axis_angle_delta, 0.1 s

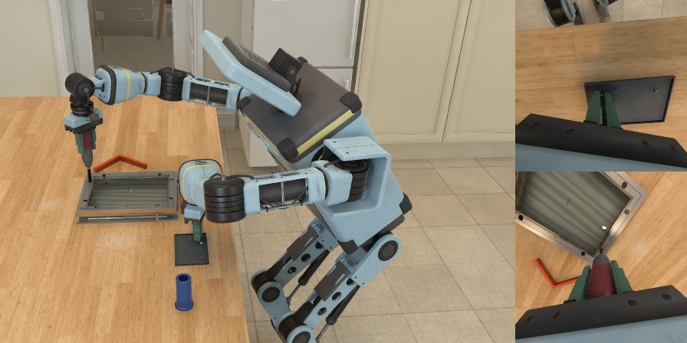R 641 -392 172, 0 0 -100, 86 50 0, 34. L 388 -24 17, 0 0 -100, 54 84 0, 6. Base. Camera 808 1388 1043, -35 -81 -48, -93 38 4

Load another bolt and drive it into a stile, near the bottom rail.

right position: 0.1 0.0 -0.5; rotation: 0.89 0.40 -0.23 0.3; gripper: 2.5
left position: -0.2 0.2 0.0; rotation: 0.23 0.97 -0.10 0.2; gripper: 0.5
